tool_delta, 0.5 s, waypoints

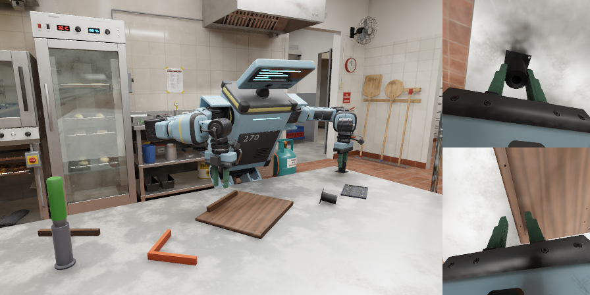R -6 325 985, 0 100 0, 85 0 -53, 32. L 634 370 1423, 0 100 0, -81 0 -59, 33. Base. Camera 421, 0 19 98, 100 1 0

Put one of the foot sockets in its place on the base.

R500500500500500500500 L499500452500500500467
